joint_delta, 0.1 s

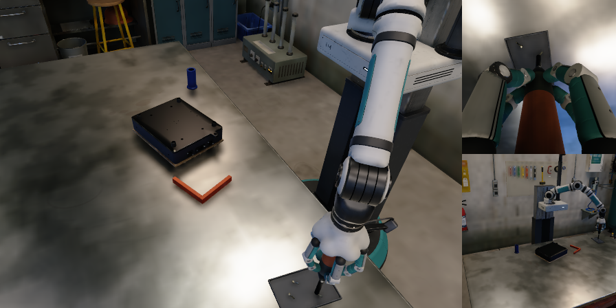R joints -46 60 74 0 46 28, 506 467 132, 1 -1 -100, 94 33 1, 30, tips 0 -23 146, 22 -7 146, 13 19 146, -14 19 147, -22 -7 146. Torso joints 791. Base. Camera 874 729 773, -34 -68 -65, -90 43 2

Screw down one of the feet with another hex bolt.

R490493516500493574485t498522487i471509481m480477481r520472478l532512477 B500500500
